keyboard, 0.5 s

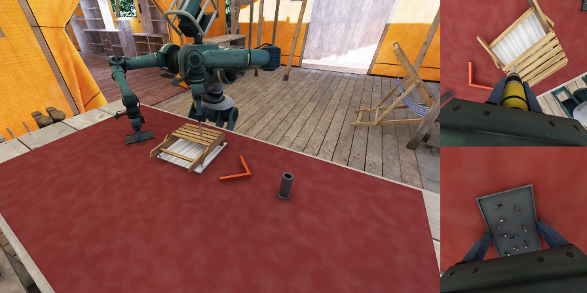R -476 586 963, -1 100 -1, -43 0 90, 96. L -99 355 784, 0 100 1, -18 -1 98, 34. Base. Camera 598, -1 57 82, 100 2 0

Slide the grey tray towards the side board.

R> d6 w2 x16 L> x34
